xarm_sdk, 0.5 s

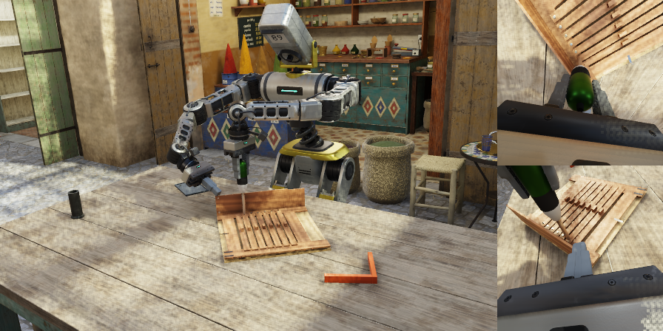R 565 -15 101, 0 84 -54, 100 0 0, 0. L 528 68 169, 1 0 -100, 100 0 1, 35. Base. Camera 1705 1019 677, -75 -59 -30, -60 80 -6
right.set_servo_cartesian([565.5, -14.6, 101.1, -179.9, -57.6, 89.8])
right.set_gripper_position(0)
left.set_servo_cartesian([528.3, 68.0, 168.7, 179.6, 0.1, 89.8])
left.set_gripper_position(273)
base.move(0.0, 0.0, 0.0)

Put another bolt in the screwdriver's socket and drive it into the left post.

right.set_servo_cartesian([566.2, -15.1, 99.3, -179.7, -57.4, 89.7])
left.set_servo_cartesian([528.8, 68.1, 170.1, 179.6, 0.2, 89.8])
left.set_gripper_position(198)
